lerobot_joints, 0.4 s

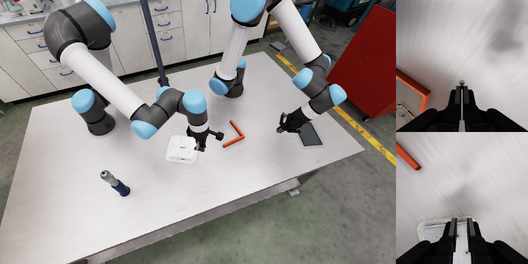R joints 37 23 97 124 89 -18, 475 64 130, 6 6 -100, 82 -58 1, 14. L joints -34 12 117 105 77 -93, 488 484 75, -20 -41 -89, 79 47 -39, 2. Camera 871 -69 829, -56 16 -81, 33 94 -4
{"right_j1.pos": 36.8, "right_j2.pos": 22.5, "right_j3.pos": 97.2, "right_j4.pos": 124.2, "right_j5.pos": 88.7, "right_j6.pos": -17.9, "right_grip.pos": 16, "left_j1.pos": -34.3, "left_j2.pos": 12.2, "left_j3.pos": 117.1, "left_j4.pos": 105.4, "left_j5.pos": 77.2, "left_j6.pos": -93.3, "left_grip.pos": 2}

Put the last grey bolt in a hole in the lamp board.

{"right_j1.pos": 37.1, "right_j2.pos": 25.0, "right_j3.pos": 96.0, "right_j4.pos": 126.0, "right_j5.pos": 88.6, "right_j6.pos": -17.6, "right_grip.pos": 16, "left_j1.pos": -30.3, "left_j2.pos": 14.1, "left_j3.pos": 115.5, "left_j4.pos": 100.9, "left_j5.pos": 74.0, "left_j6.pos": -75.0, "left_grip.pos": 0}
